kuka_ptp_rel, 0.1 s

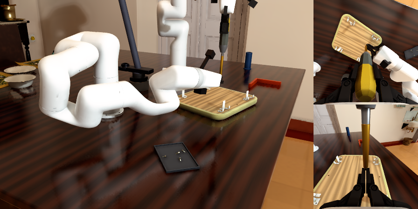R joints 89 -100 -115 152 -71 16 -48, 434 -113 135, 25 94 -24, 97 -26 0, 2. L joints 70 20 -30 76 10 87 57, 439 -87 336, 0 -1 -100, 26 -96 0, 31. Camera 766 -1201 454, -45 82 -35, 88 48 0

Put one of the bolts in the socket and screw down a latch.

R: GRIP(0.0)
L: PTP_REL {A1 -0.25, A2 -0.15, A3 0.67, A4 0.12, A5 -0.75, A6 -0.17, A7 -4.14}
L: GRIP(0.0)
